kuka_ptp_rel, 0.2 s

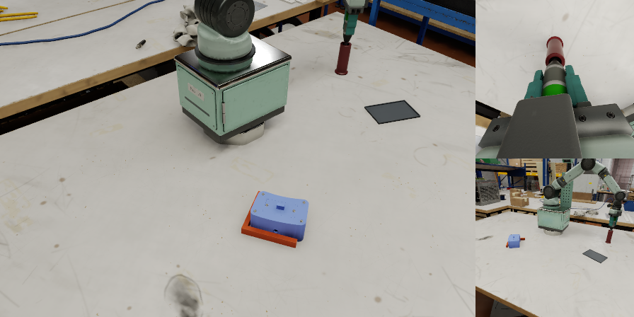R joints -87 48 7 88 -7 44 44, -18 518 169, -1 0 -100, 79 -61 0, 34. Camera 875 -688 816, -59 48 -65, 63 78 0

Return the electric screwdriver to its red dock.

PTP_REL {A1 -0.08, A2 1.43, A3 -0.19, A4 0.09, A5 -0.19, A6 -1.50, A7 0.10}
GRIP(0.0)
